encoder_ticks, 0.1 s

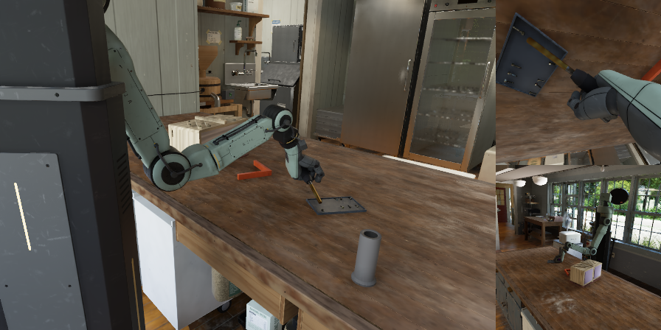R joints 62 18 96 5 -75 -156, 388 -592 62, 28 -91 -31, 23 37 -90, 0, tips 44 76 123, 27 49 78, 7 48 78, -13 45 71. Torso joints 569. Base. Camera -622 -312 425, 95 -3 -32, -3 -100 2
2748,2247,3140,2106,1190,269,0,44,76,123,27,49,78,7,48,78,-13,45,71,569,0,0,2048

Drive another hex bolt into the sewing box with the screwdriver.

2747,2243,3142,2100,1201,277,0,43,78,122,27,56,70,7,55,71,-14,52,66,569,0,0,2048
